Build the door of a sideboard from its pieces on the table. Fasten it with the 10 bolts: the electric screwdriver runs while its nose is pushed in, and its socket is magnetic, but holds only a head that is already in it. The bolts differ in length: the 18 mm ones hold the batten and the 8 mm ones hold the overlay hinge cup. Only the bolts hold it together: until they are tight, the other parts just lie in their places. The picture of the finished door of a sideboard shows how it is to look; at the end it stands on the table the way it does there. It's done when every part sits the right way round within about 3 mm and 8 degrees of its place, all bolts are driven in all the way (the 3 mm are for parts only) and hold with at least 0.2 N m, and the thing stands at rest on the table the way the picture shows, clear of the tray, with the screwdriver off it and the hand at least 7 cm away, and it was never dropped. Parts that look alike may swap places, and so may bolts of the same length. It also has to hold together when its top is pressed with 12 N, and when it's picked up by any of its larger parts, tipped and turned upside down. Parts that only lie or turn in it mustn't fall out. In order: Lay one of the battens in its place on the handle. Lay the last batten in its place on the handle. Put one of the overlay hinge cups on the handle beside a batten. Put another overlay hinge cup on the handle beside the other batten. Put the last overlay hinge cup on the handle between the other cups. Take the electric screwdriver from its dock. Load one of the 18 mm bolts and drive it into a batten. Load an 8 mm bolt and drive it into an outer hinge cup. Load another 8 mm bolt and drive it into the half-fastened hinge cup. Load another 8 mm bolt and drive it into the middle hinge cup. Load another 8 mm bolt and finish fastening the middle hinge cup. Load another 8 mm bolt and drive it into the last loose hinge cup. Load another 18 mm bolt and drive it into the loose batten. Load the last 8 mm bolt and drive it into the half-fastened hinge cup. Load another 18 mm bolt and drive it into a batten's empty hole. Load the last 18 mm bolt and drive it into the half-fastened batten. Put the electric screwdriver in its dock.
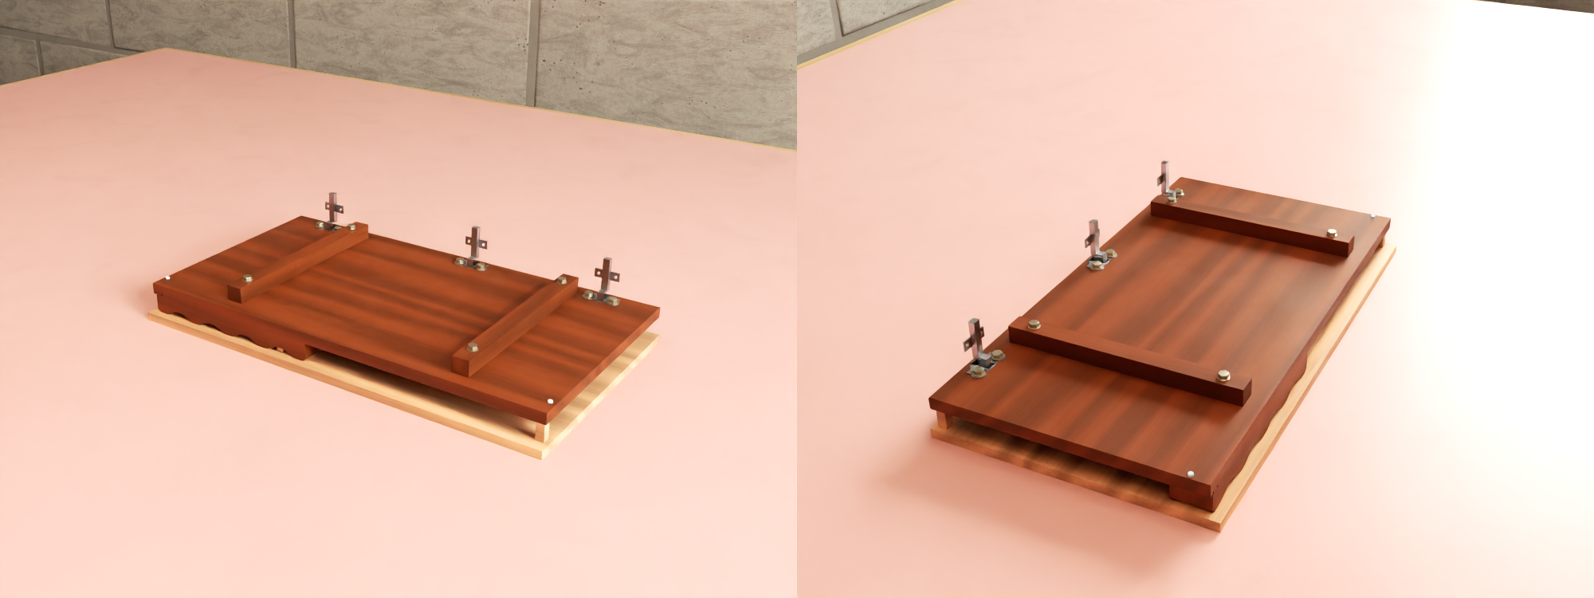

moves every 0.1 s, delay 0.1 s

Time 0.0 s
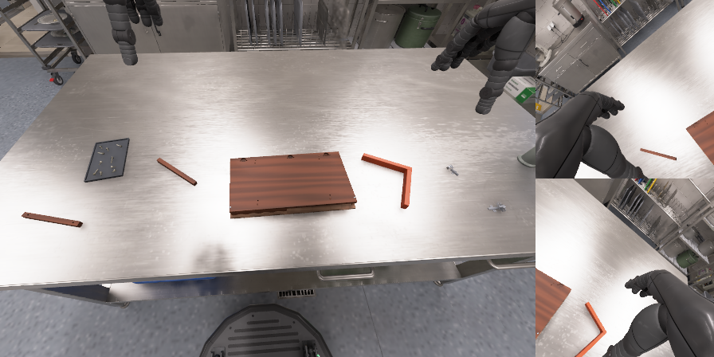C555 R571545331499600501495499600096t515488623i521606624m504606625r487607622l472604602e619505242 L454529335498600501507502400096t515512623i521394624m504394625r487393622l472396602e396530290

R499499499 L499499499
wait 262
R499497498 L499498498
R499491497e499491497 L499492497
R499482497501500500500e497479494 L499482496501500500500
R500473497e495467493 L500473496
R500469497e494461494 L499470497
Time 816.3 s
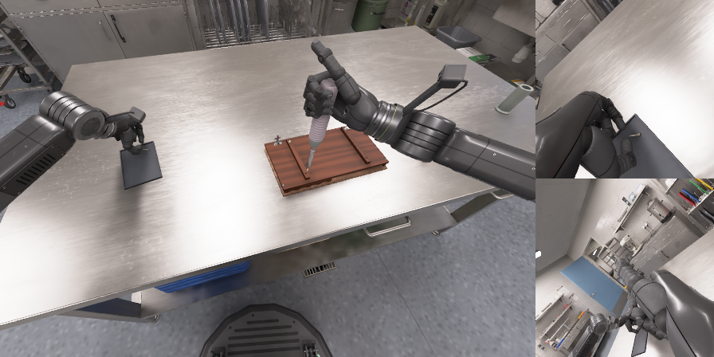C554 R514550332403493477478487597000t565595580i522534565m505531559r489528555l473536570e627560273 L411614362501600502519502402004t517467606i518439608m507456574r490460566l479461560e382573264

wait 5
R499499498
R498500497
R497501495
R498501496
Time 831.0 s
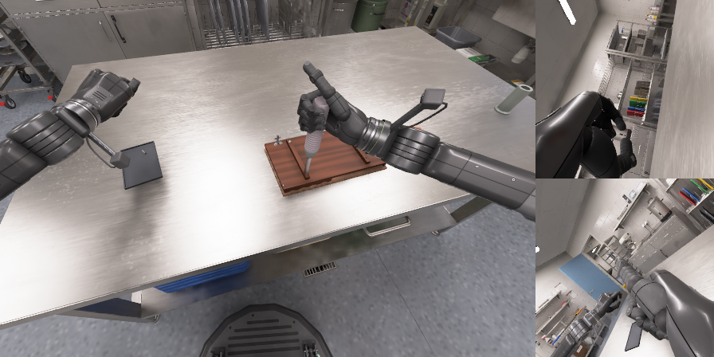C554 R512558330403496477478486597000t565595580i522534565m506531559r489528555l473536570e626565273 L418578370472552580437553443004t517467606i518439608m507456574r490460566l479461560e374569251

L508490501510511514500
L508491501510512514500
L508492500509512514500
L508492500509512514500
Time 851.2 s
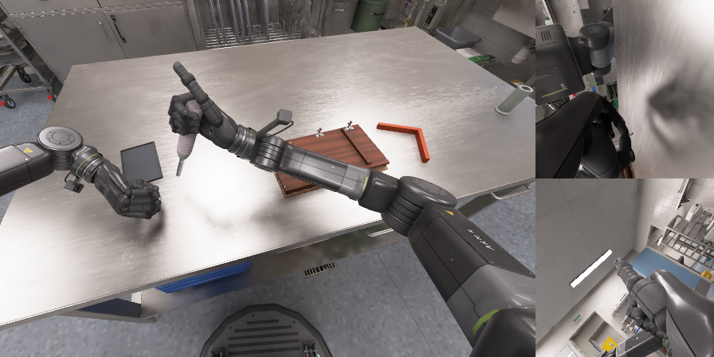C554 R459554322431458440451466580000t565595580i522534565m505531559r489528554l473536570e573588299 L441612313579556525468502595000t518462606i519449608m507456568r490458560l479460555e375556259

R502498480508485501500
R502498478509483501500
R503498477510482501500
R503500479510484501500
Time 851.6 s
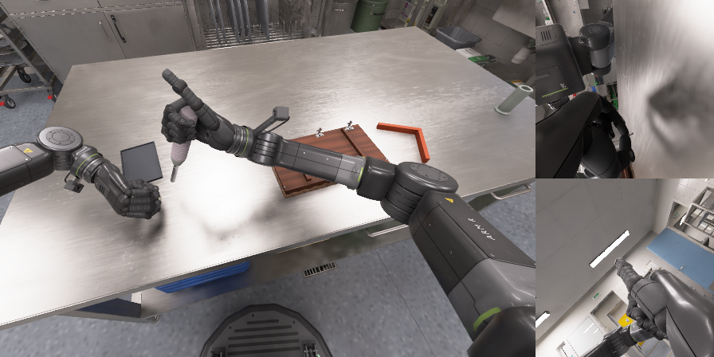C554 R460554314446465424437457565000t565595580i522534565m505531559r489528554l473536570e571582303 L441613313579556525468502595000t518462606i519449608m507456568r490458560l479460555e375556259

R502502481509485501500
R500504482507487501500
R499504484506488501500
R499505487505491501500
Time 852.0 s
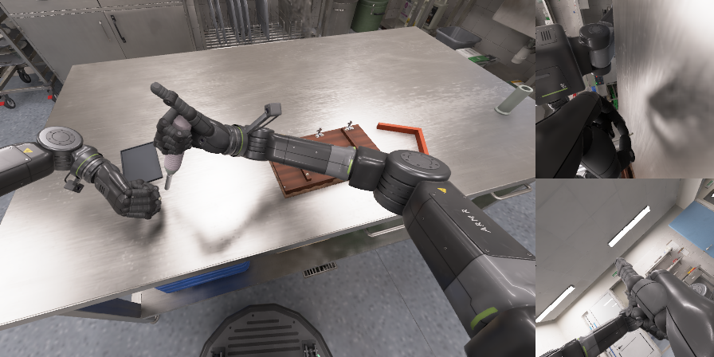C554 R461556306462472412427451547000t565595580i522534565m505531559r489528554l473536570e566577306 L441613313579556525468502595000t518462606i519449608m507456568r490458560l479460555e375556259

R500503490505493501500 Lt500497499
R500502492504495500500
R501501494503496500500
R501500496
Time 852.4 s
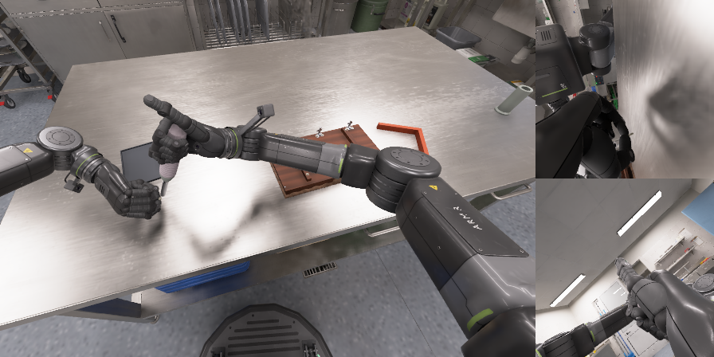C554 R461558303470477407423449538000t565595580i522534565m505531559r489528554l473536570e562576307 L441612313579556525468502595000t517462606i519449608m507456568r490458560l479460555e376556259

hold
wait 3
Re498506498
hold
R501498498501500501500
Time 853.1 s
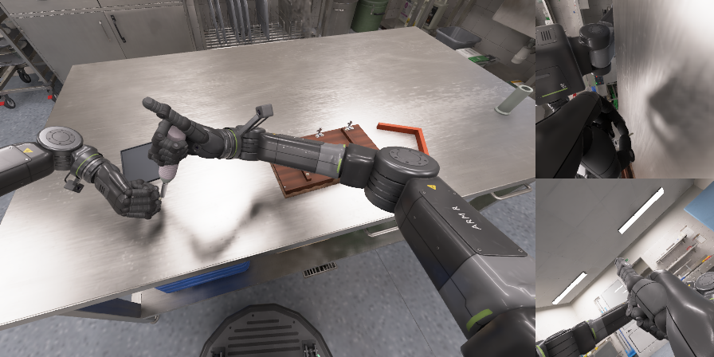C554 R461558302472477407422448536000t565595580i522534565m505531559r489528554l473536570e561576306 L441612313579556525468502595000t517462606i519449608m507456568r490458560l479460555e376556259

hold
hold
R501499499
hold
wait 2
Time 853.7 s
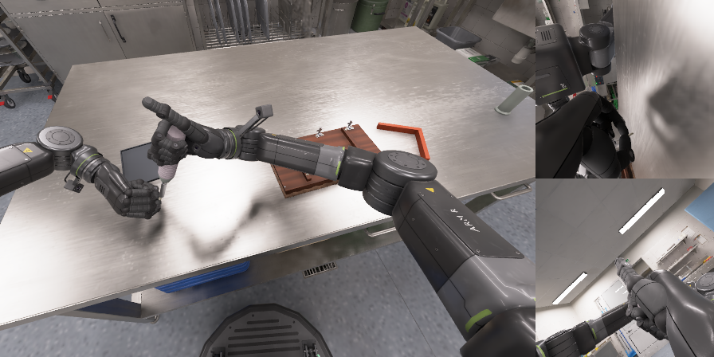C554 R461558302472477407423448536000t565595580i522534565m505531559r489528554l473536570e561577306 L441612313579556525468502595000t517462606i519449608m507456568r490458560l479460555e376556259

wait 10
R500500497
R499502497
R498503497 Li500503499
R499502498
R499501498
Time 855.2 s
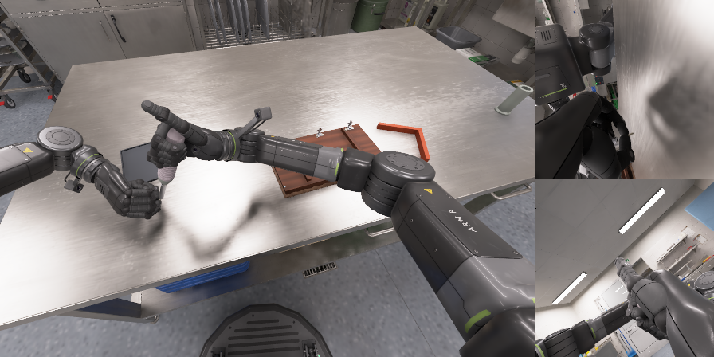C554 R460560302472477407423448536000t565595580i522534565m505531559r489528554l473536570e560578306 L441612313579556525468502595000t517462606i519449608m507456568r490458560l479460555e376556259

R500501499
R500500499
hold
hold
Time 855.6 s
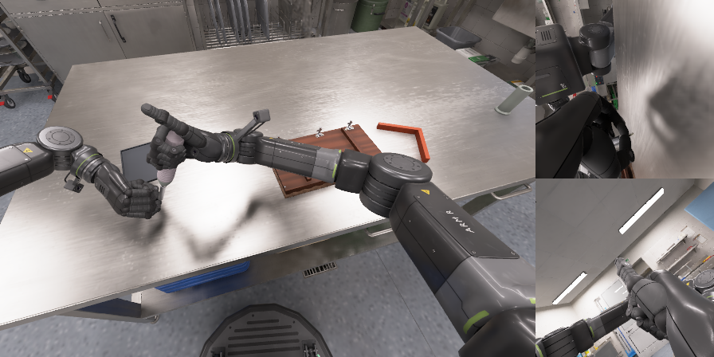C554 R460561302472477407423448536000t565595580i522534565m505531559r489528554l473536570e560578306 L441612313579556525468502595000t517462606i519449608m507456568r490458560l479460555e376556259

R500498499 L501498499
R500498500
hold
R500498500
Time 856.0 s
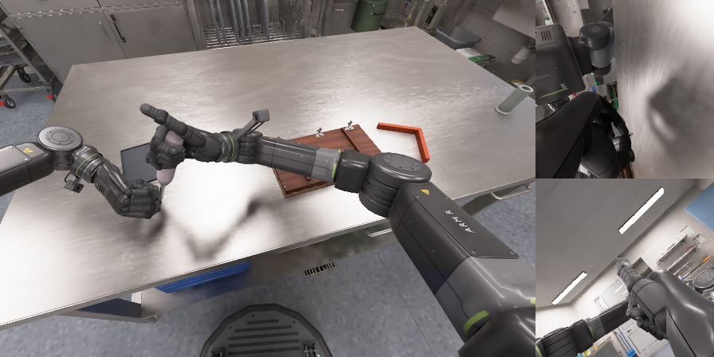C554 R460561302472477407423448536000t565595580i522534565m505531559r489528554l473536570e559578306 L441612313579556525468502595000t517462606i519449608m507456568r490458560l479460555e375556259

R500498500501500500500
R499498501
R498497503500499499500
R497496505498499498500
